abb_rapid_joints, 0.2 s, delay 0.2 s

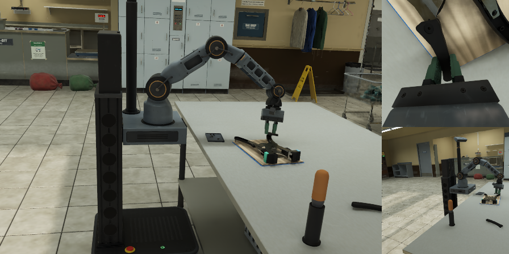R joints 11 46 83 -17 56 104, 559 -148 59, -12 -23 -97, -96 26 6, 22. Torso joints 430. Base. Camera -130 -1702 567, 19 94 -29, 98 -18 5
MoveAbsJ [11.5,45.9,83.5,-16.7,56.2,103.6], vmax, fine, tool0;
g_MoveTo 21.9;
Set_torso [430.0];
Set_base [0.0,0.0,0.0];

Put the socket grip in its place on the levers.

MoveAbsJ [11.6,46.5,83.1,-16.8,55.9,103.6], vmax, fine, tool0;
g_MoveTo 0.3;
